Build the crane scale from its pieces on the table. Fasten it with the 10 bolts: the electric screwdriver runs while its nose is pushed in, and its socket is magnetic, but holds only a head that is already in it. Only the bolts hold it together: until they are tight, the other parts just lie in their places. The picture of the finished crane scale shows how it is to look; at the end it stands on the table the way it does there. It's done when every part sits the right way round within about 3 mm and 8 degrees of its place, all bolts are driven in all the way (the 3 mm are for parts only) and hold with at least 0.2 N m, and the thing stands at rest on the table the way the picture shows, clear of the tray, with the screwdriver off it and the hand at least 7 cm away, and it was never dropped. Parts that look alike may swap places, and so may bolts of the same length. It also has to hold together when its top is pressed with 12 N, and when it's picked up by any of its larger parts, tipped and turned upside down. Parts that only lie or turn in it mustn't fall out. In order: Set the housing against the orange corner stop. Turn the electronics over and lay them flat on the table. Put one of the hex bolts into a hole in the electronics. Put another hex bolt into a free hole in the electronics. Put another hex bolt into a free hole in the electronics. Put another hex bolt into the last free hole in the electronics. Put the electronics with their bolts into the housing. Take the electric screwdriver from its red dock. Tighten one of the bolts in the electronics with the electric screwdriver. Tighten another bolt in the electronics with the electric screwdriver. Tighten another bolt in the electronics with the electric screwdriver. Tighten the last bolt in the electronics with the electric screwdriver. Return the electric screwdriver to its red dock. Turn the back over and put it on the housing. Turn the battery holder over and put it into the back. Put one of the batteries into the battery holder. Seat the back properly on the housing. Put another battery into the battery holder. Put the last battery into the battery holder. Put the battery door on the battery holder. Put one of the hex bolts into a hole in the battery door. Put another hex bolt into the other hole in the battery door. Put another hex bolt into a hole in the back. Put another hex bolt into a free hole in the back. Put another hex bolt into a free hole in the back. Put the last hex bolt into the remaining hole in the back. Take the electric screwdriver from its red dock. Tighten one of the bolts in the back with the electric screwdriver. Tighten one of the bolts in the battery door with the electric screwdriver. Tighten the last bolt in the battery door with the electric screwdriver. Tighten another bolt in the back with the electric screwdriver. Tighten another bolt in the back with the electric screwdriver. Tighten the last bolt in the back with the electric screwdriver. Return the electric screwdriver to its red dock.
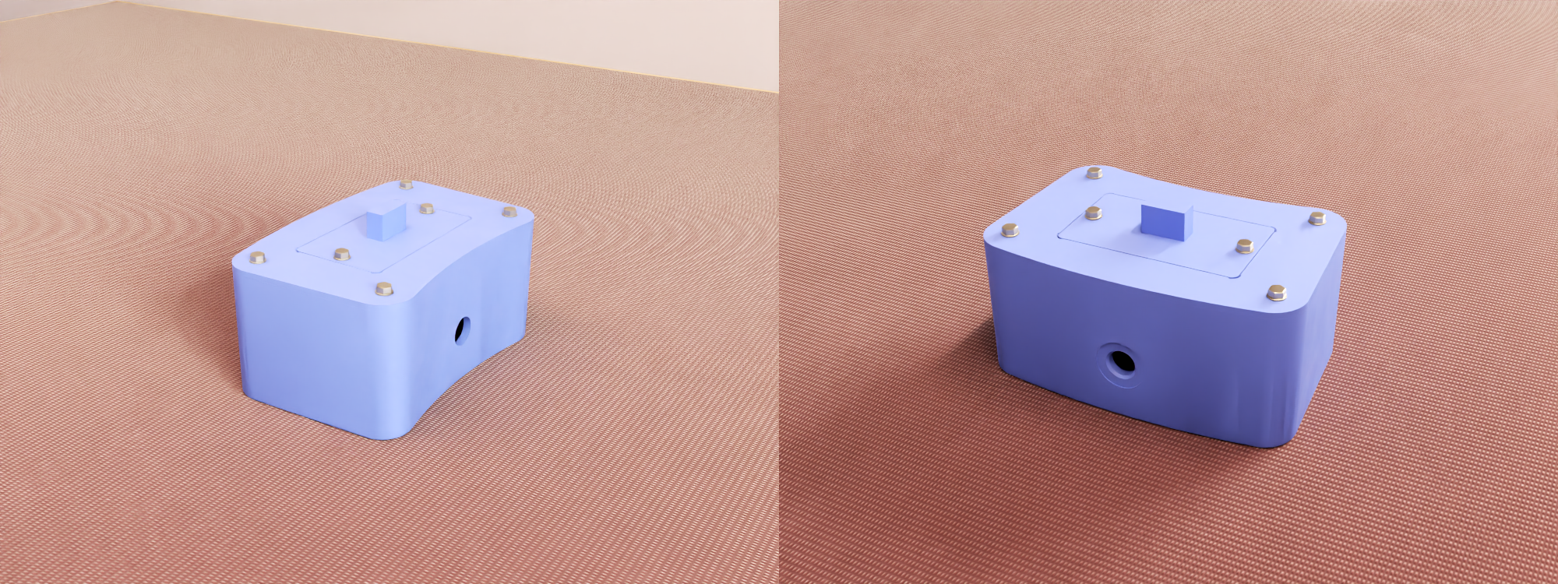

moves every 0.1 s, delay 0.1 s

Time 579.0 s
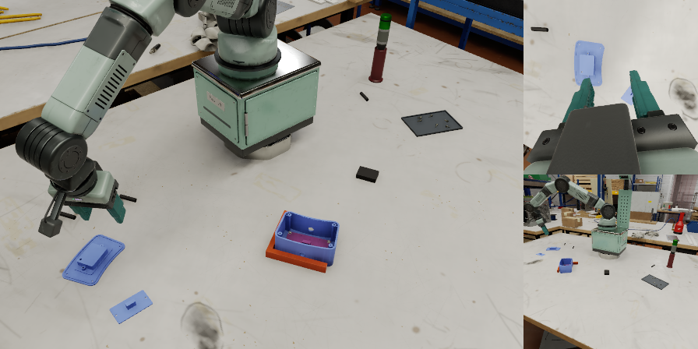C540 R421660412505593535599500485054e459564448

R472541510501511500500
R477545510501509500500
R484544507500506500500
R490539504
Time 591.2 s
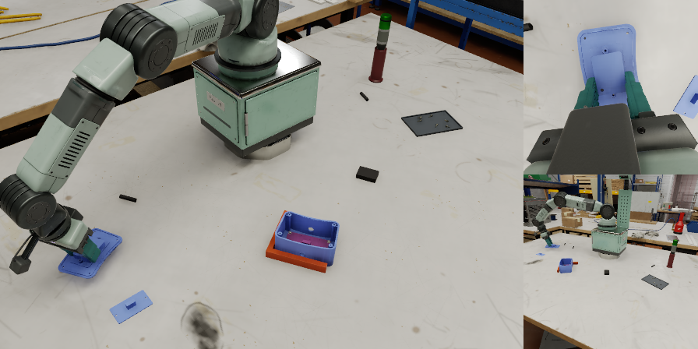C540 R405689416510595531595500468040e444588446

R508480485489487503500
R510485482487486503500
R511488481486486502500
R513490481487486501500
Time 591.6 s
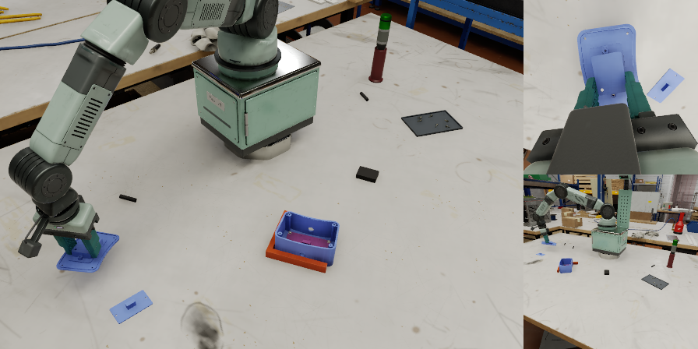C540 R408681410501599515599501487040e449573448

R514491481487486501500
R515492482487486501500
R516493483486486500500
R517494484486486498500
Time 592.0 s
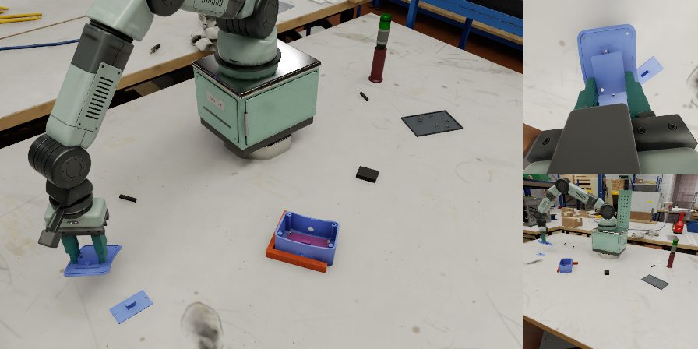C540 R415678402498600495600502508040e451564451

R518494485487486498500
R520495485487486497500
R522496487487486496500e476495519
R523497490487486496500
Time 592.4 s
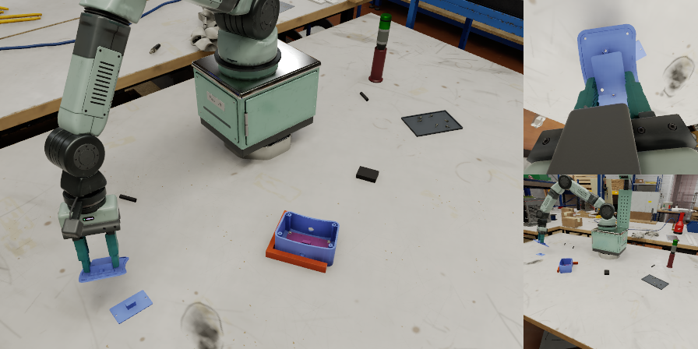C540 R423676395505597476596502528040e446559457

R524497491487486495500
R524497493487486494500
R525497495488486494500
R525498497488486493500
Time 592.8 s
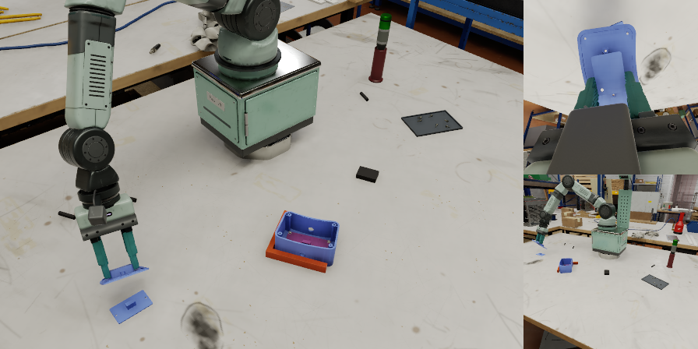C540 R433674392518590461588503547040e434559466

R525499499488486492500
R525498500488486492500
R527498502489485492500
R526498502490485491500
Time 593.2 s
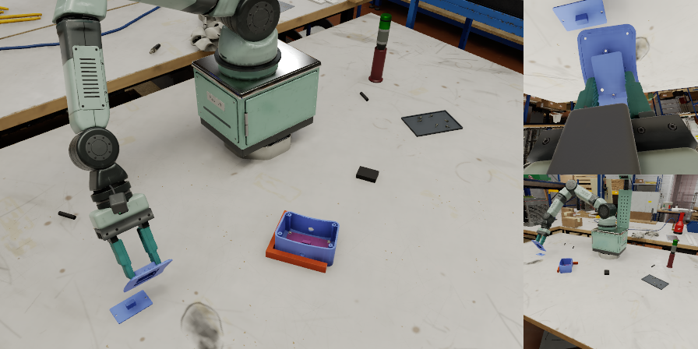C540 R444673391536580452577504563040e420567475

R525499504490486490500
R525499506490486490500
R524498508491486490500e479538517
R524499510492486489500
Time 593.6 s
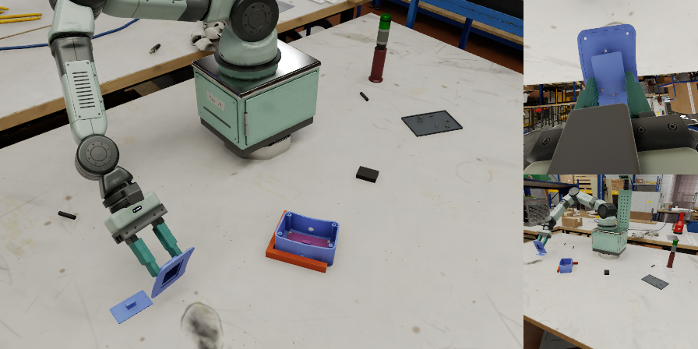C540 R455673393556567451563505578040e410580483

R524500511492486488500
R524500512493486488500
R522500513494486488500
R522501514494485488500
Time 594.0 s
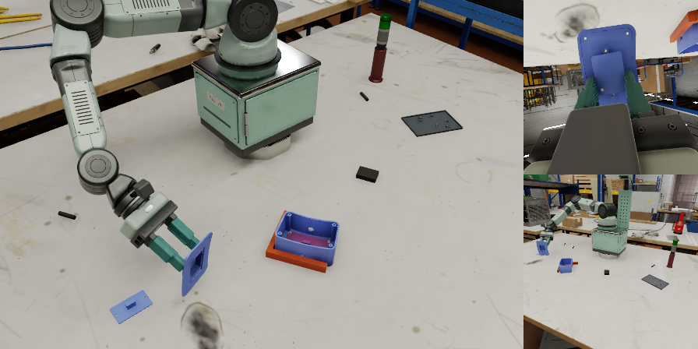C540 R465672398575550458546504589040e404596488

R521501515494486488500
R521503517495486487500
R522506518496486487500
R522511520497487488500
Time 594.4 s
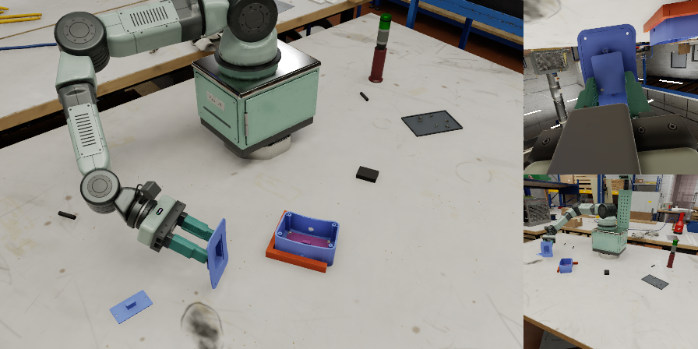C540 R474673405590532472528505596040e403610489

R518515518498490491500e506532497
R512518511499494495500
R506517505500497498500
R502513501
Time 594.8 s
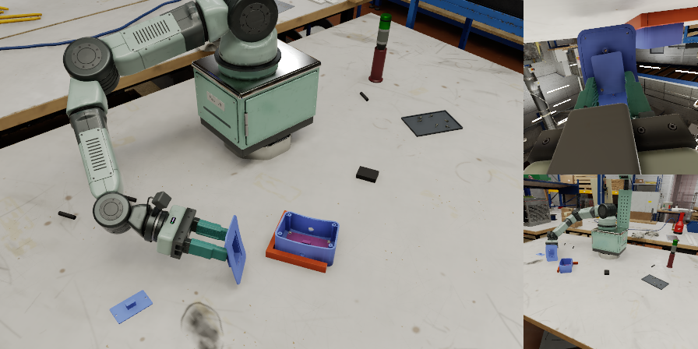C540 R480680411596521483516506599040e405623487

R501508500500500500500
R500504500
hold
hold
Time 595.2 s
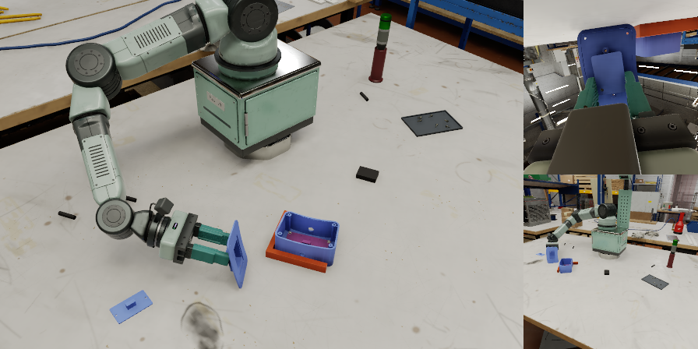C540 R481683411596520483516506599040e406625486

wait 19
R500500500500500500514
R500500500500500500508
hold
hold
R499501500
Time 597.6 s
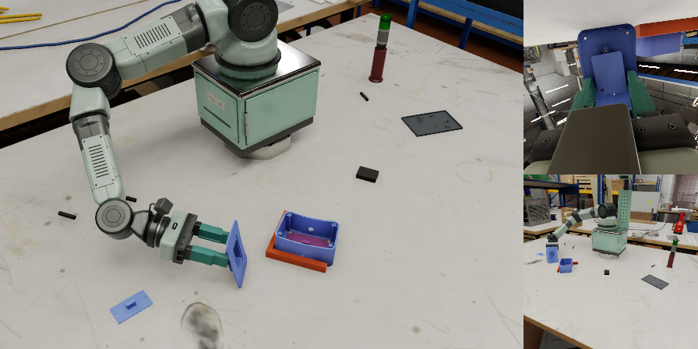C540 R481683411596520483516506599048e406626486

R494502502500500502500
R489504503500500503500
R484506503501500504500
R482508502501500505500
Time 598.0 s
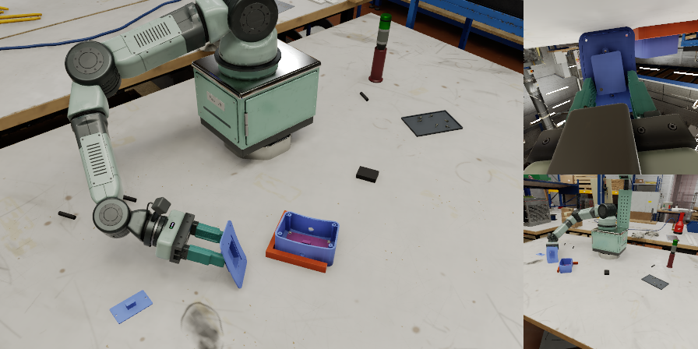C540 R478684412596523483516506599048e405624487

R482509502501500505500
R483511503501500505500
R485513503501500505500
R486515502500500505500
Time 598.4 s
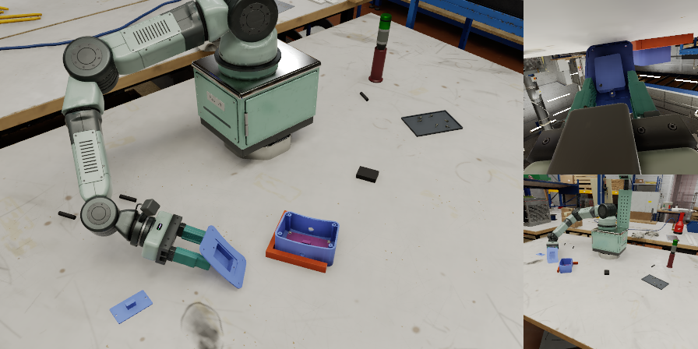C540 R471688413594530484516505599048e405622487

R488516501500500505500e501504500
R490515502501500505500
R492512501501500504500
R493508501
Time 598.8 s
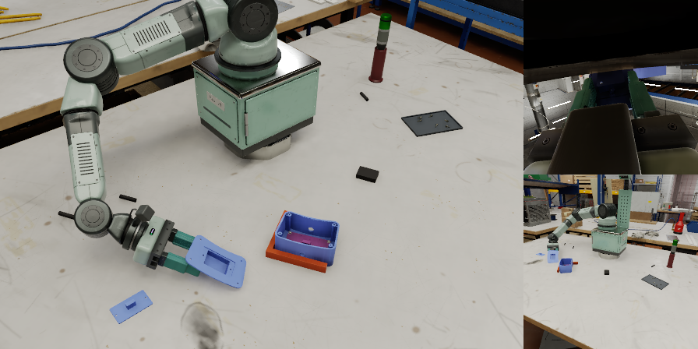C540 R465694413592536484515506599048e405623487

R491504502
R487501502500500501500
R480499502
R474499503
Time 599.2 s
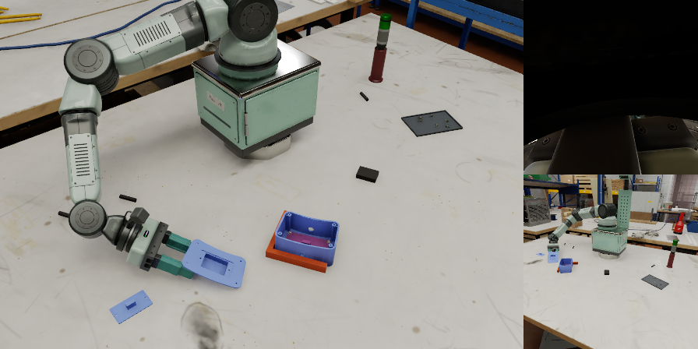C540 R461696414591539484515506599048e405623487

R472500504
R476500504
R487500503
R496500501
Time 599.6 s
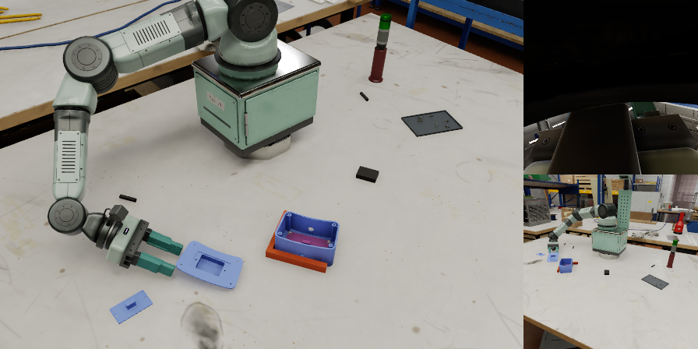C540 R451696416591539484515506599048e404622489

hold
hold
hold
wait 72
R500497499
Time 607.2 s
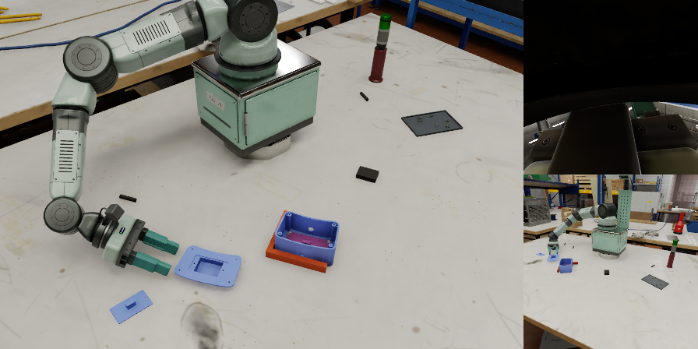C540 R450696416591539484515506599048e404622489

R500492499500500501500
R501487498501501506500e495481504
R502486498503502512500
R504487498504503516540
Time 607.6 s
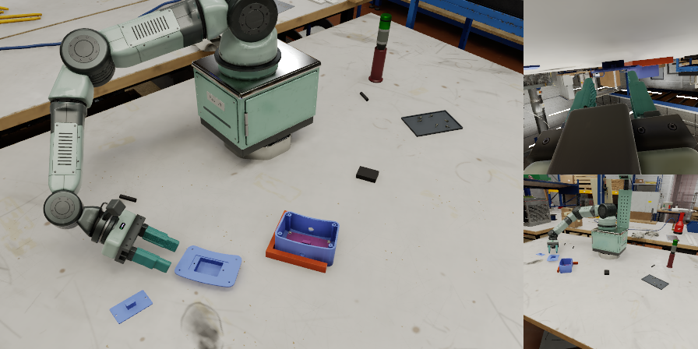C540 R450692415588544484516506599048e403619489

R506491498504503518540
R508493498504502519540
R509496498504502519538
R510497497504503519500
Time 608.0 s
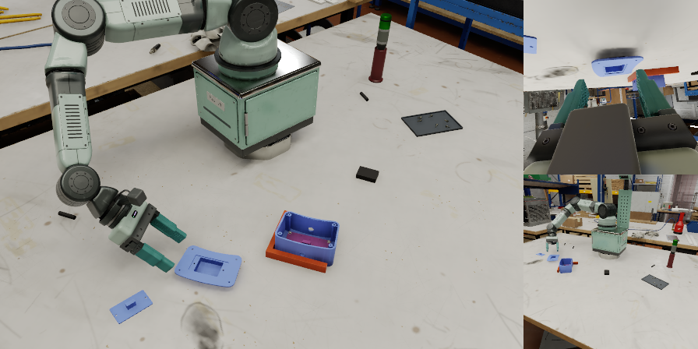C540 R453688414573567484518504598078e404599487

R511499497504503518500
R511500497505503518500
R511500497505503518500
R512500498505502518500
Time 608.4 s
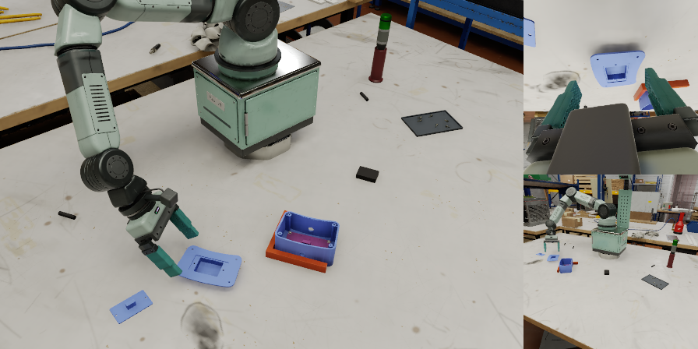C540 R457688413551585486522503598094e414580476

R513501499505502519500
R512501500506503519500
R513502500506503518500
R512504500506503518500
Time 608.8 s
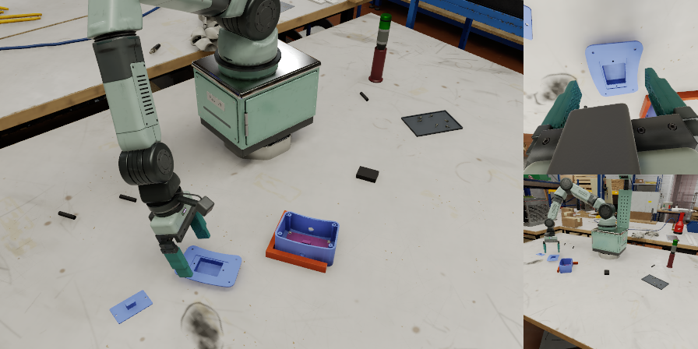C540 R463689413526596492525501597094e435564461

R512506500506502518500
R510506499505502516500
R506508499503502510500
R504508499501501506500
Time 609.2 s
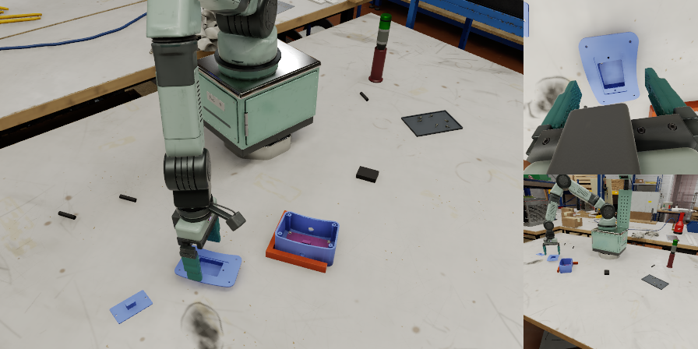C540 R467691412503600499528500596094e462559450

hold
R501501500
hold
hold
hold
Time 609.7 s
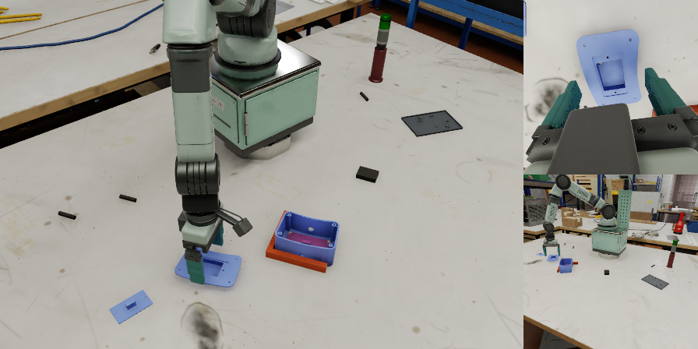C540 R468693412500600499529501596094e469560447

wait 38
R500501500
R500505500e495505499
R500509500
R500509500
R501507500
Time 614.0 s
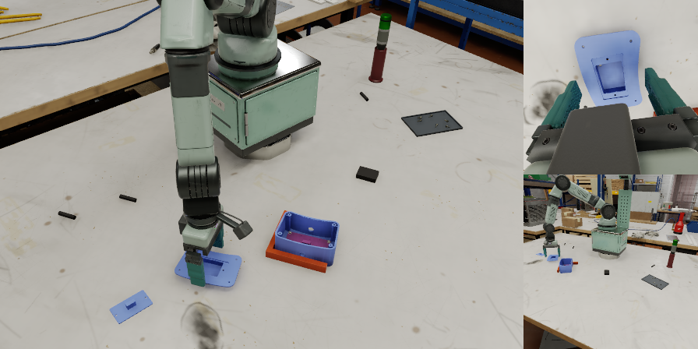C540 R468695412500600500529500596094e467562446

R500505500
R500504501
hold
hold
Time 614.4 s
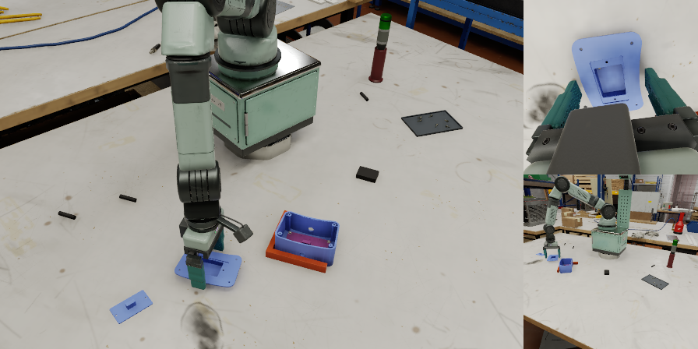C540 R468697413500600500529500596094e468564445

R500500500500500500460
R500500500500500500460
R500500500500500500460
R500500500500500500460
R500500500501500500490
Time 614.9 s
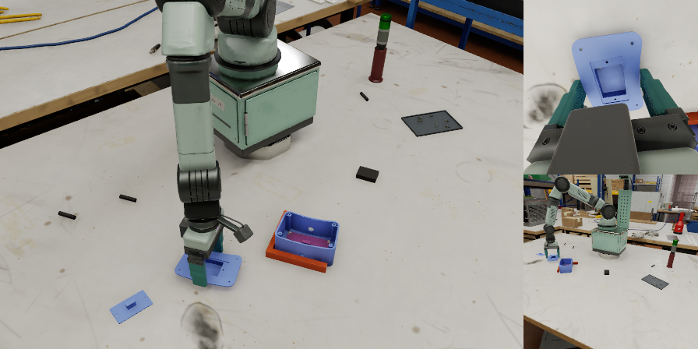C540 R468697413500600499529501596081e468564445

R500500500501500500490
R500500500500500499490
R500500500
R500500500500500500500
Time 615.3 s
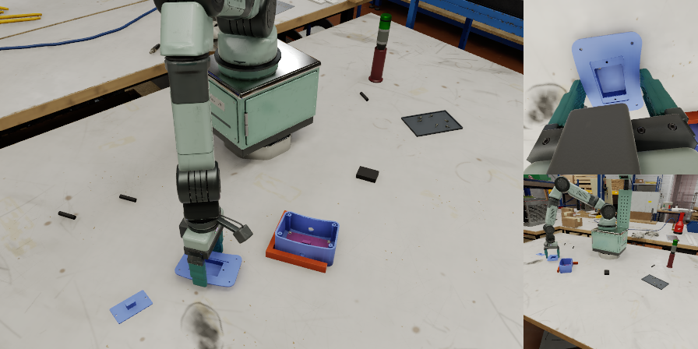C540 R468697413501600500529500596081e467564445

hold
hold
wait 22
R499496499
R499489499
